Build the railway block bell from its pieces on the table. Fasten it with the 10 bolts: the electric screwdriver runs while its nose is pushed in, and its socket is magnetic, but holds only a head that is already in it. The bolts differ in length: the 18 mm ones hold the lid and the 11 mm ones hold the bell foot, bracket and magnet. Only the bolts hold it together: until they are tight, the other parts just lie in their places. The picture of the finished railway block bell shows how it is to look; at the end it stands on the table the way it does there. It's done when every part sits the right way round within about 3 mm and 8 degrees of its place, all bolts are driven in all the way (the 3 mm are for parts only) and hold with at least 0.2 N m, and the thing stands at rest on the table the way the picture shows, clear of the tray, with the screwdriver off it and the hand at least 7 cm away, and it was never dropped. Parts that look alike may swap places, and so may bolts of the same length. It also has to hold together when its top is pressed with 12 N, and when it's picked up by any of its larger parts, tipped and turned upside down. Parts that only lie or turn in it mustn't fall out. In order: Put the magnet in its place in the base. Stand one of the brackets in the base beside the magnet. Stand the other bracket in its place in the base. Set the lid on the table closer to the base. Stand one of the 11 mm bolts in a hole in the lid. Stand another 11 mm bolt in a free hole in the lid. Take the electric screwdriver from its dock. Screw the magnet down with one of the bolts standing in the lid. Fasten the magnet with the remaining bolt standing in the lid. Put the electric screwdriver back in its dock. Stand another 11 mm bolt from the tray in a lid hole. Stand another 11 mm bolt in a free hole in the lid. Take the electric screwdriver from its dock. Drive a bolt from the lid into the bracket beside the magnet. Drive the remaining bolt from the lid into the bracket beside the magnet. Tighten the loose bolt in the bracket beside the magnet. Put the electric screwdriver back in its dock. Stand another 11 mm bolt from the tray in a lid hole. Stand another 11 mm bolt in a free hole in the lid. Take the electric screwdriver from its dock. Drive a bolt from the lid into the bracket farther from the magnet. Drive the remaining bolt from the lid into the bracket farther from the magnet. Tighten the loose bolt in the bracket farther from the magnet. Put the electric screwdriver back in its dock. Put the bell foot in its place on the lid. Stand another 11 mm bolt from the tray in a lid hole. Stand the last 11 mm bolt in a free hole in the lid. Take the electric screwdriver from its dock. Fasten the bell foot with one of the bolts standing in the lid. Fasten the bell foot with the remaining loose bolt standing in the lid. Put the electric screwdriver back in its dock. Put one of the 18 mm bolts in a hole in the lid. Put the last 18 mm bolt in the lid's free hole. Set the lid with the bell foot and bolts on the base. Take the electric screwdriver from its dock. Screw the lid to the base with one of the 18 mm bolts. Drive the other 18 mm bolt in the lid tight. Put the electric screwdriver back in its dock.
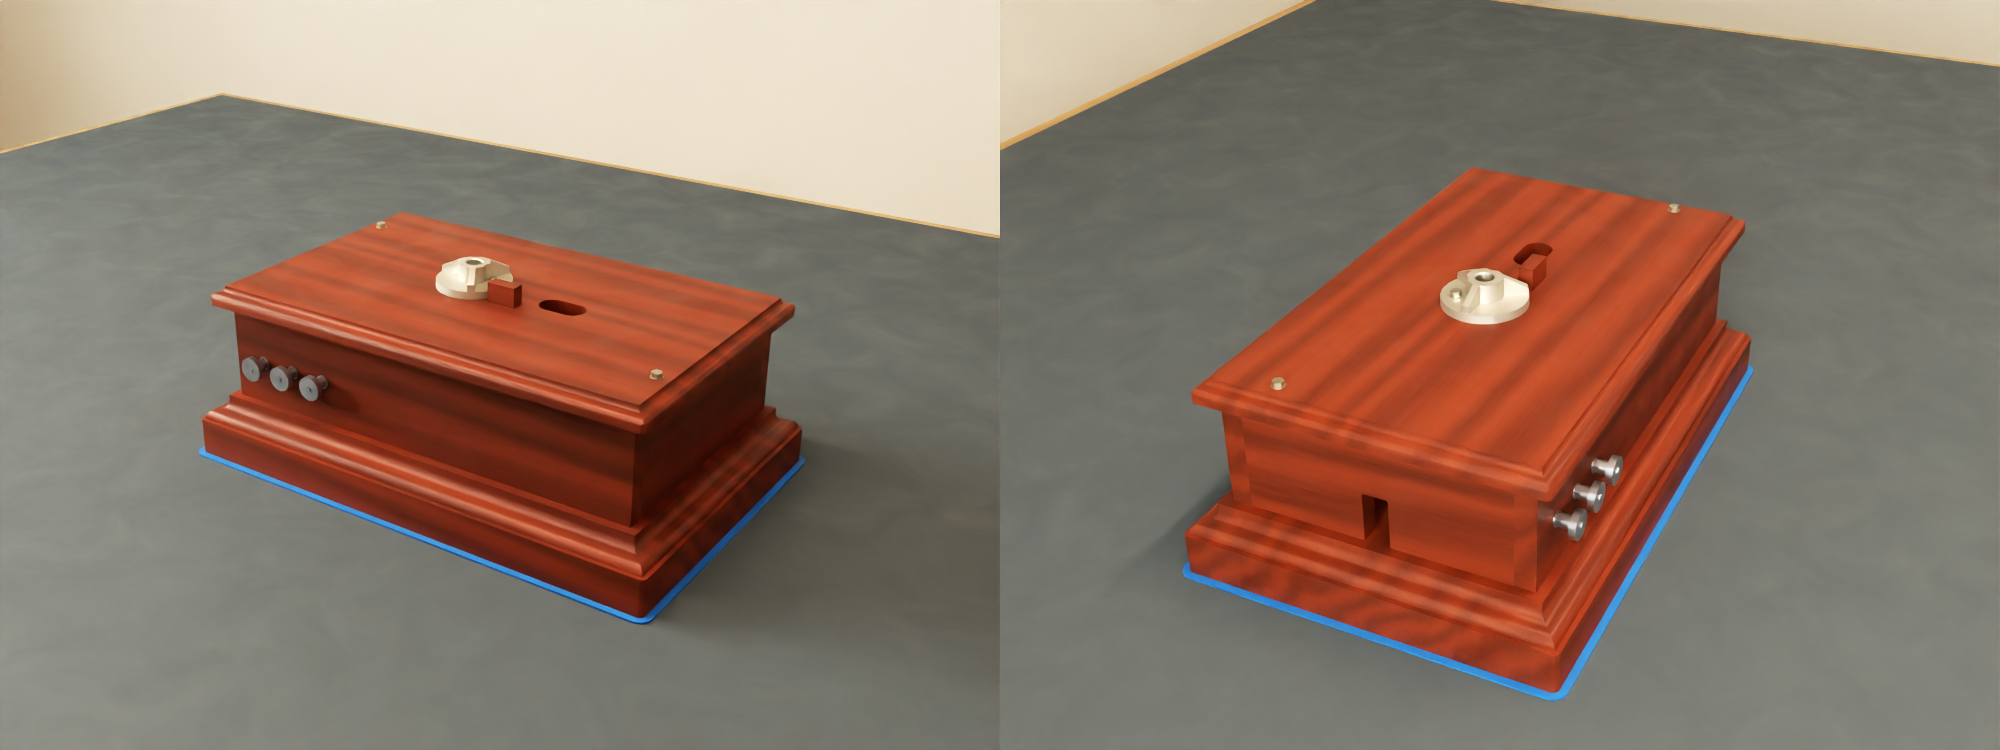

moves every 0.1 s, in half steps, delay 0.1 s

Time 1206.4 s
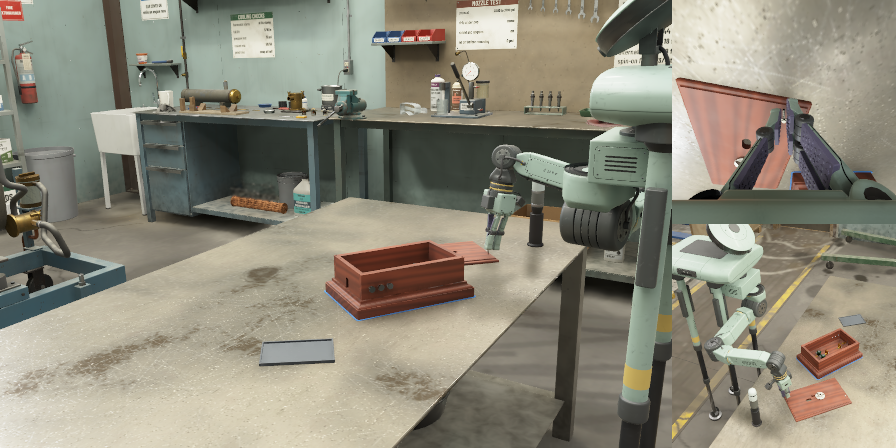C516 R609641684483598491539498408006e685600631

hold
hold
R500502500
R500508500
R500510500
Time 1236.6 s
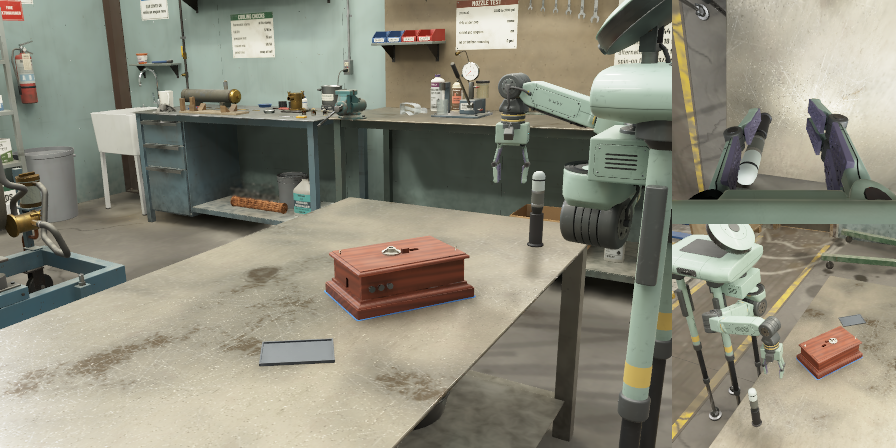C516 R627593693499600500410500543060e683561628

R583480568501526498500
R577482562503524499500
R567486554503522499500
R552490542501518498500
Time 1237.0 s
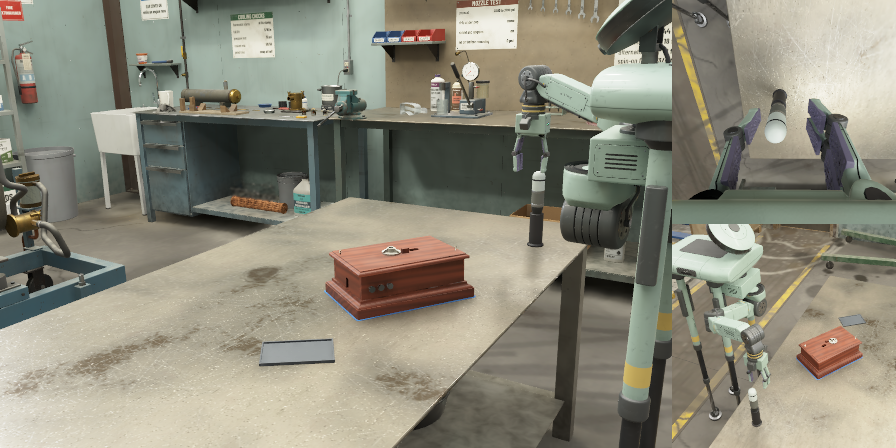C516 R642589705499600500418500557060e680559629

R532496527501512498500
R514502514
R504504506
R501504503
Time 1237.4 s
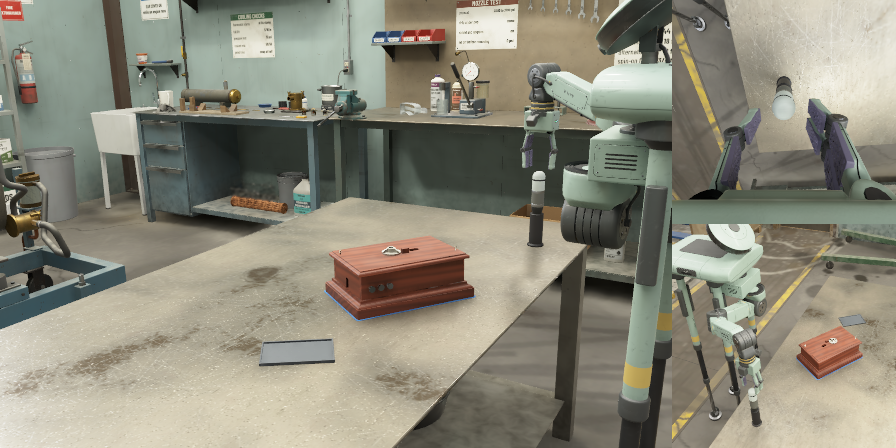C516 R648589710500600499423500563060e677559631

hold
hold
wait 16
R500502500
R500510500
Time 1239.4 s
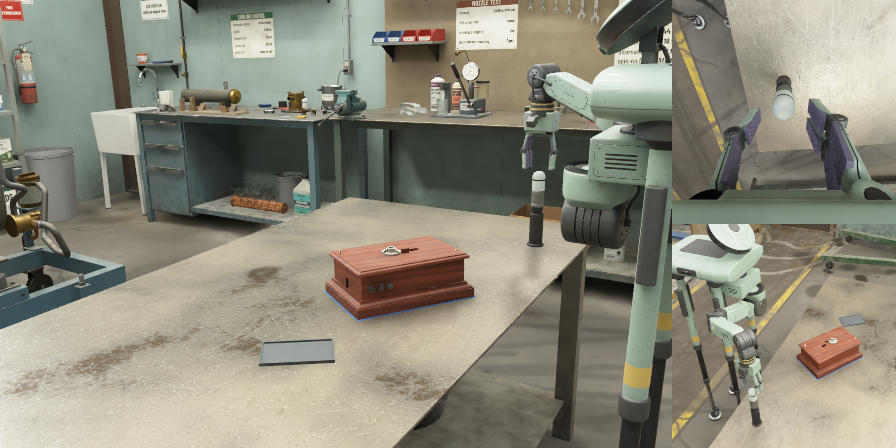C516 R648589710500600500423500563060e678559631

R502520501
R502540501
R500560500
R500572500
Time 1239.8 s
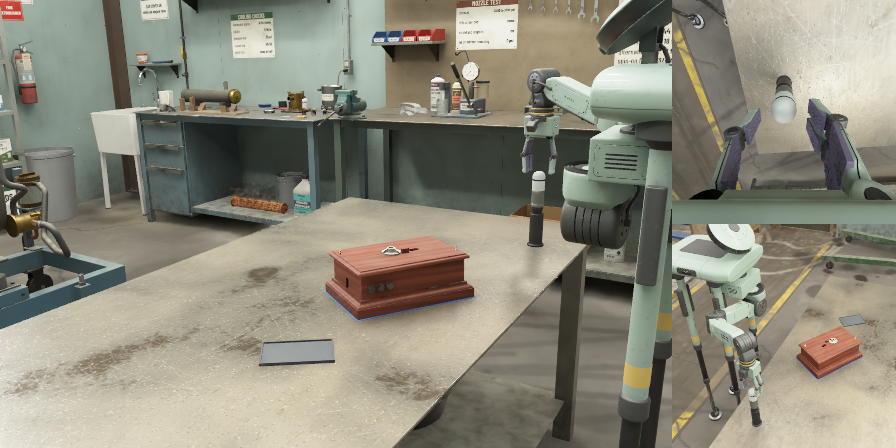C516 R649594710500600500423500563060e679561630

R501576498
R501568498
R500554500
R500534500
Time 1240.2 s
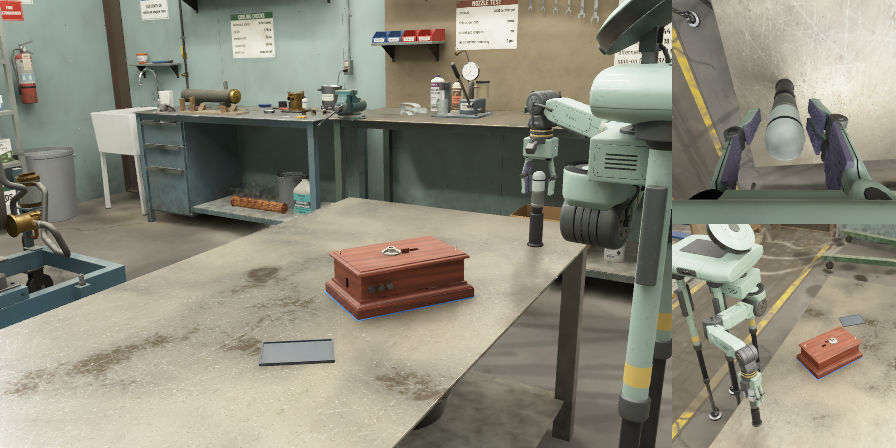C516 R649609710500600500423500563060e684569630

R500518500
R500506500
hold
R500500500500502500460
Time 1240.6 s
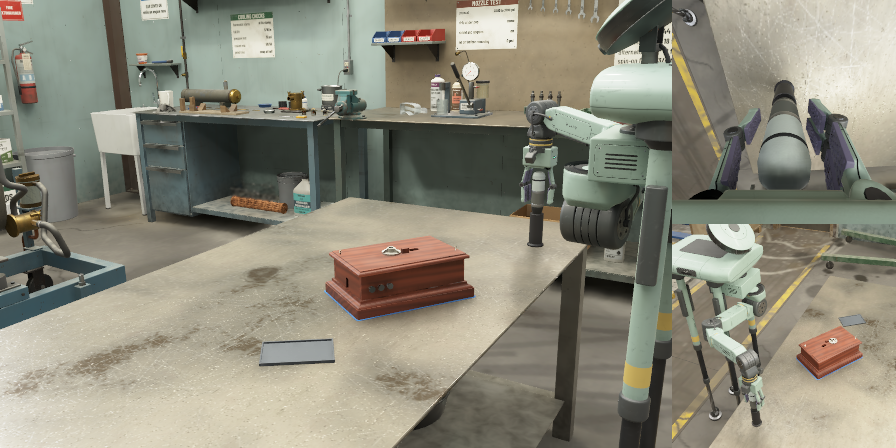C516 R649614710500600500422500563060e685572630

R500500500500502500460
R500500500500500500460
R500500500500500500460
R500500500500500500460
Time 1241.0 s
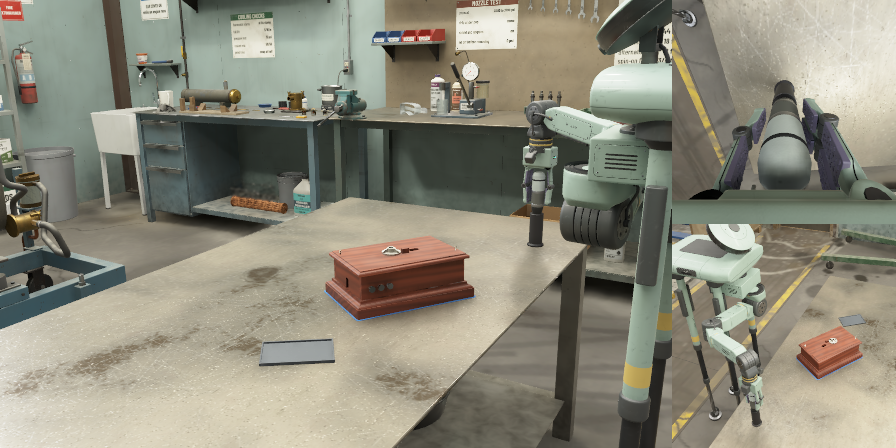C516 R649614710500600500423500564042e685572630

R500500500500500500490
R500500500500500500490
R500500500500500500490
hold
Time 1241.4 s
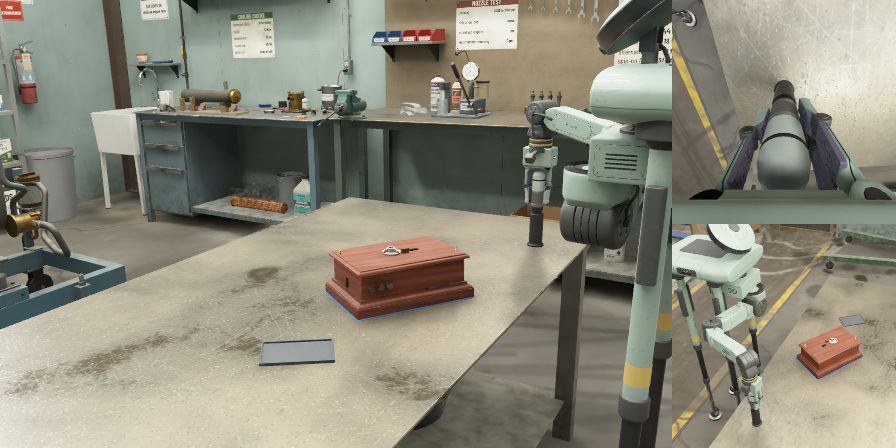C516 R649614710500600500423500564035e685572630

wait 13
R500498500
R500496500
R500490500
R500478500
R498464499
R498446499
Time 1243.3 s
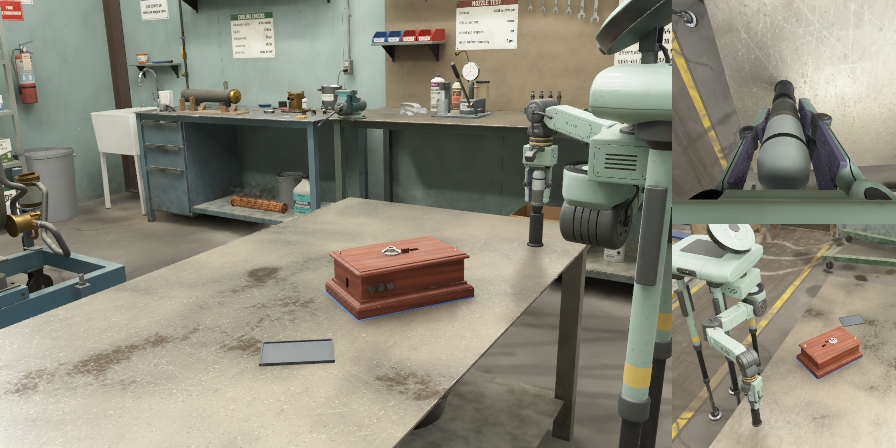C516 R649613710500600500423500564035e685571630

R500436500
R500428500
R501426498
R501424498
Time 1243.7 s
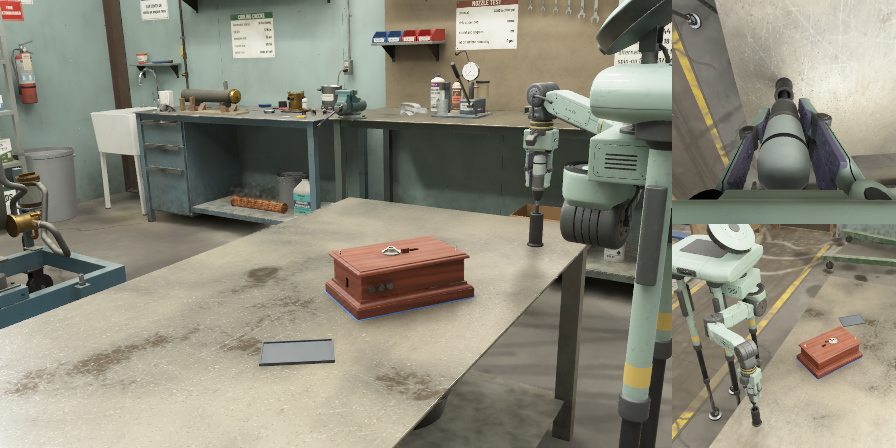C516 R649600710500600500423500564035e682564630

R497430497500498500500
R484434492500496500500
R470448482501492498500
R450464468500486500500
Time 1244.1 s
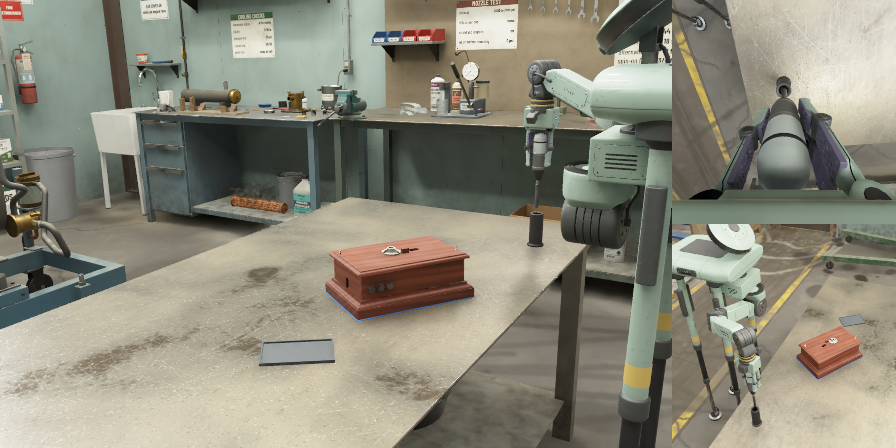C516 R647585709500600500422500563035e676557630

R433478457500482500500
R417488449500478500500
R408494443500476500500
R406496442499476502500
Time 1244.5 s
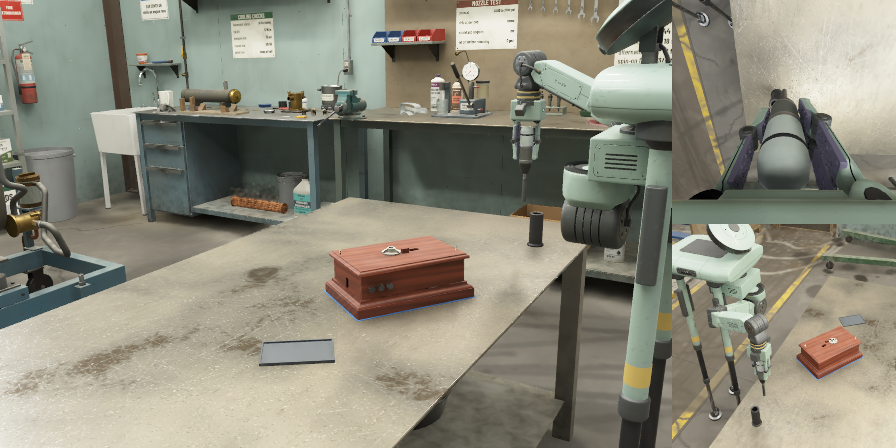C516 R634580701501600501415500552035e676554629

R406496442497476501500
R408496443497476501500
R406496442499474502500e474508518
R406496442499474502500
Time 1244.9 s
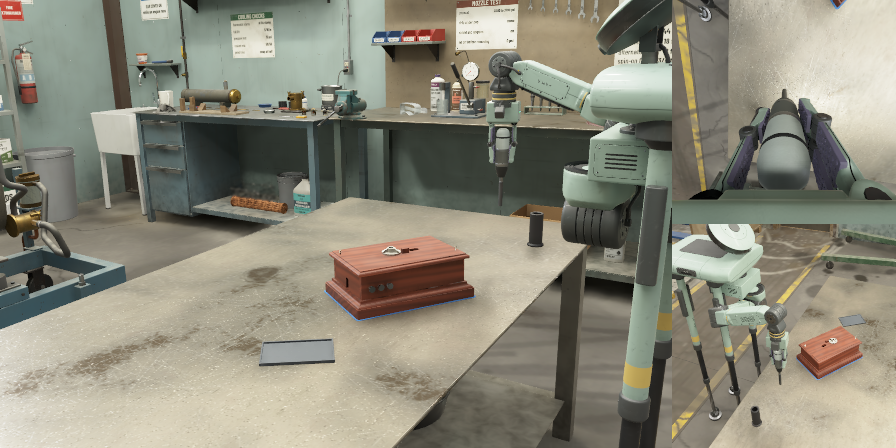C516 R614580688501600500407500536035e673553630

R408496445500476500500
R408494445500476500500
R411494446499476502500
R409494446497476501500
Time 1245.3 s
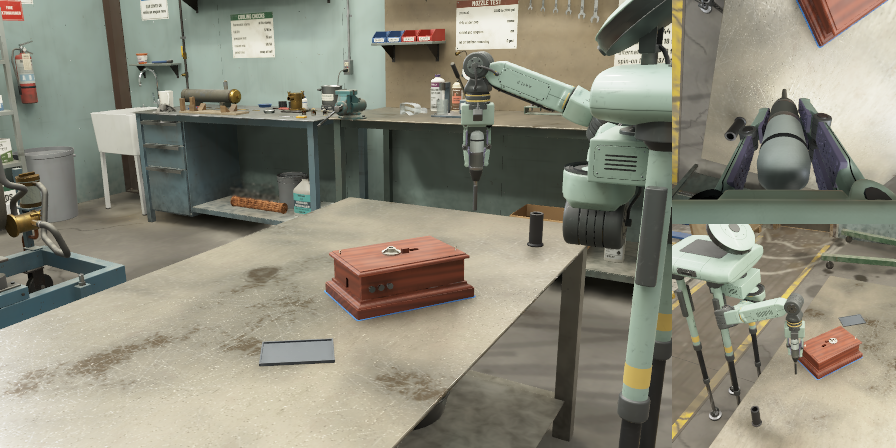C516 R594579676501600501402500518035e665553634

R409496446500476500500
R408496443500476500500
R410496444499476502500
R409496446499476502500
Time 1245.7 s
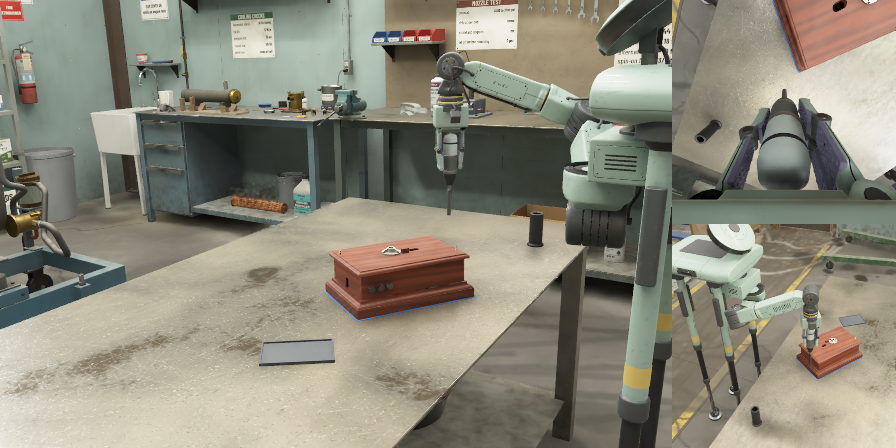C516 R574578664501600500400501499035e653552638

R406496444500476500500
R406496442500476500500e422486502
R409496441499474502500
R410494444499476502500
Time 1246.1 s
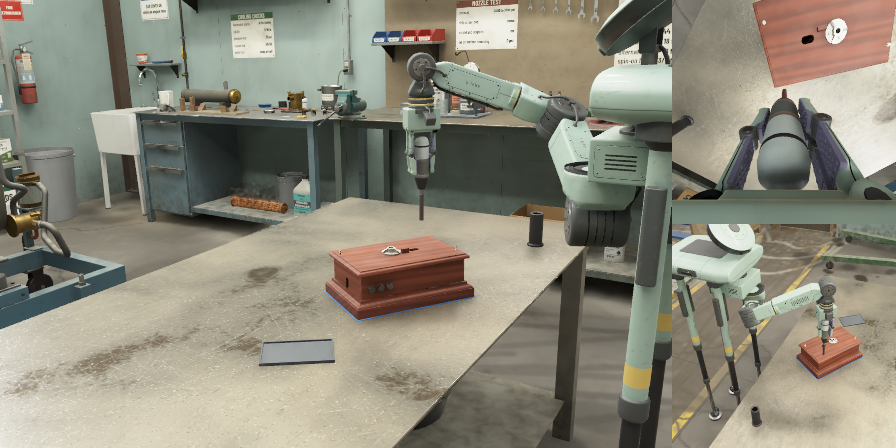C516 R553578652501600500402501481035e636550640

R410494444500476500500
R409496441502476501500
R411496442501476503500
R410496444499474502500
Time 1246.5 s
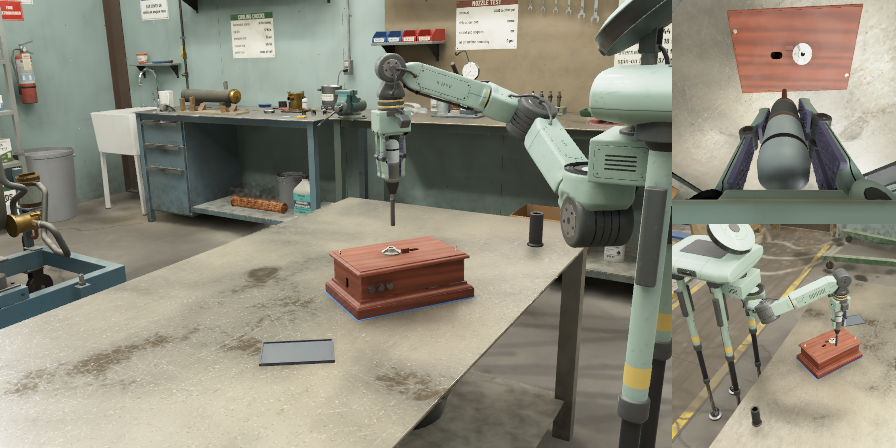C516 R534578639501600500407501463035e618549638

R411496446499476502500
R410496444502476501500
R419498449502478501500
R435498458501482503500
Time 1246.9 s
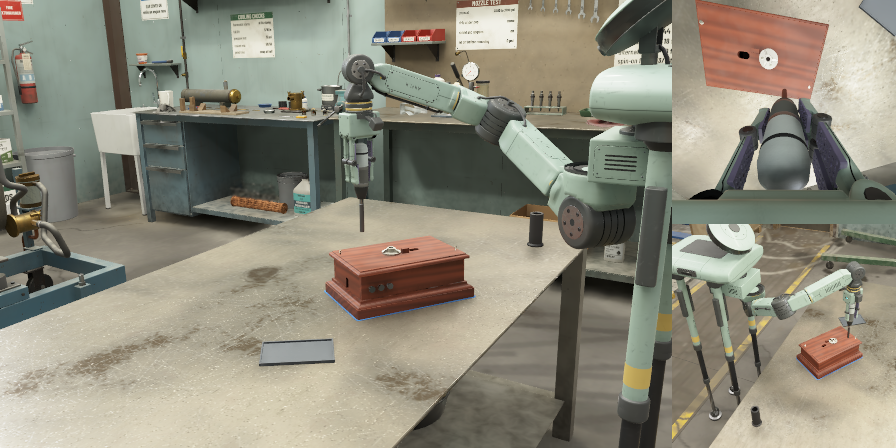C516 R514577627501600500415501447035e598549632

R453500471499488502500
R472504483499492502500
R488506493
R496504499
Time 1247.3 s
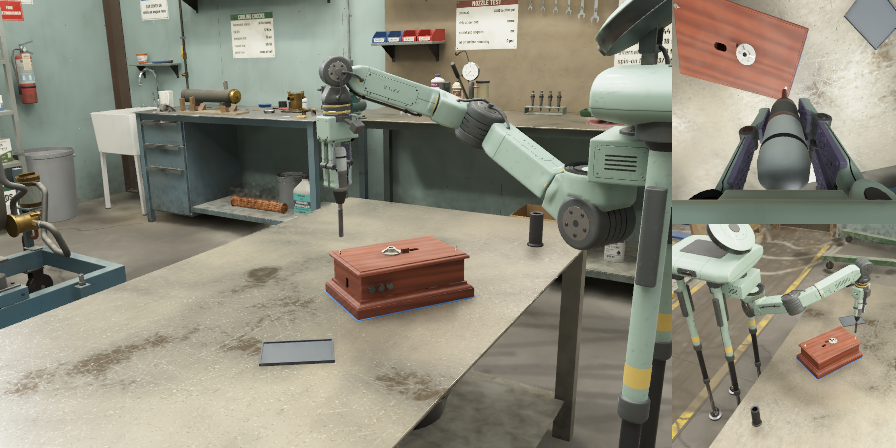C516 R503578620500600500421500438035e587550627

hold
hold
hold
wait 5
R500498500
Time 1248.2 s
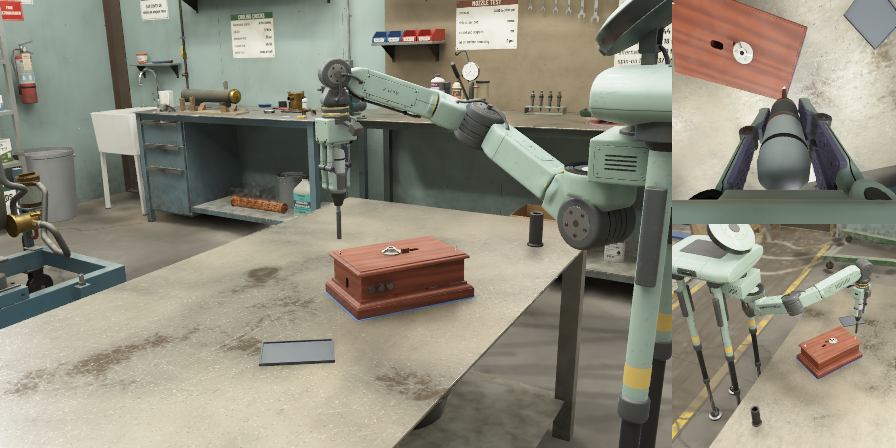C516 R502579620500600500422500438035e587550627

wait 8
R502502501
R502516501
R502530501
R502530501
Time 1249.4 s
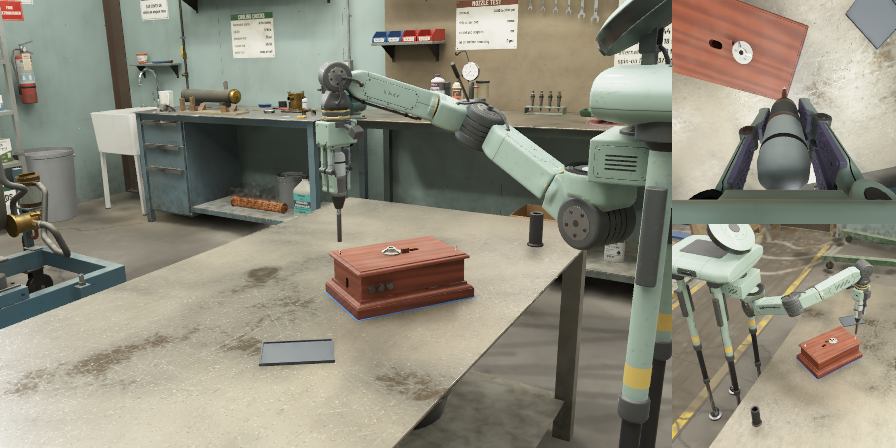C516 R503582620500600500421500438035e587551628

R501522498
R501514498
R500510500
R499506502
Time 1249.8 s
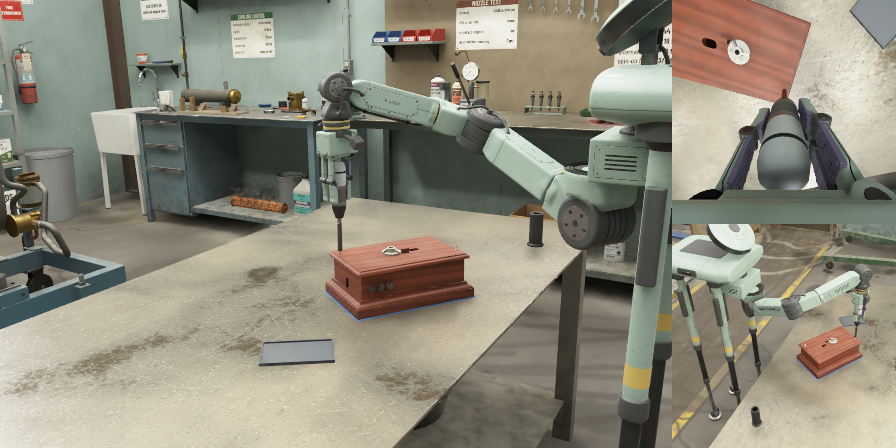C516 R503586620500600500422500438035e588554630

R499508502
R500508500
R500508500
hold
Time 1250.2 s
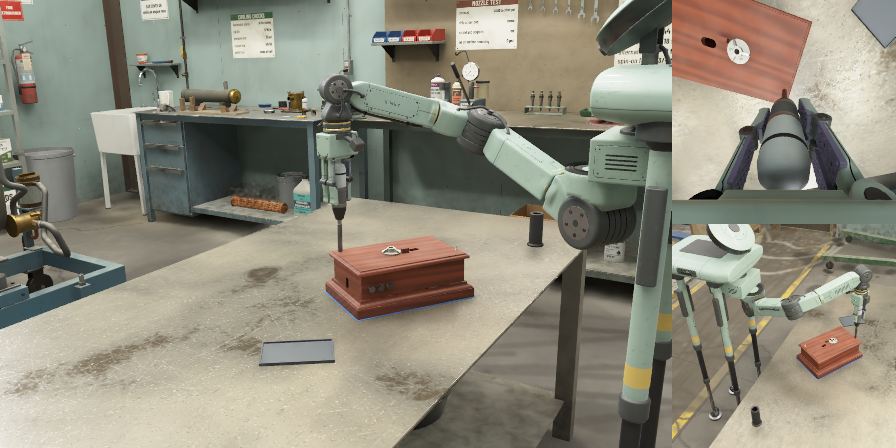C516 R503587620500600500422500438035e588554630

hold
R500506500
hold
R500506500
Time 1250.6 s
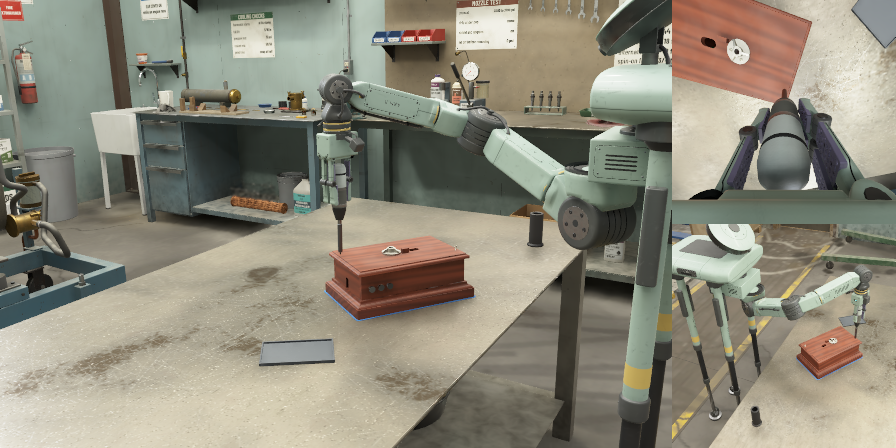C516 R503588620500600500422500438035e588554630

hold
hold
R498506499
hold
